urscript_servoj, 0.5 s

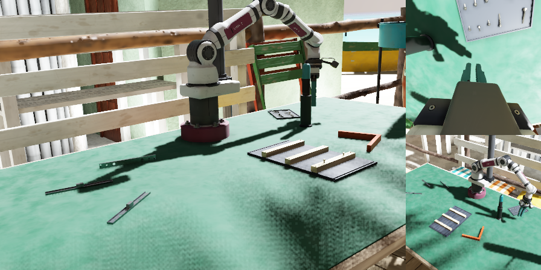R joints -84 56 70 -28 71 -152, 84 477 53, 12 -13 -98, -65 74 -17, 11. Camera 1165 -851 396, -78 56 -26, 60 80 -5
servoj([-1.4654, 0.9796, 1.2203, -0.4893, 1.2390, -2.6603])
rq_move(220)

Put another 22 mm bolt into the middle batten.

servoj([-1.5894, 0.8992, 1.4083, -0.2127, 1.1725, -2.8403])
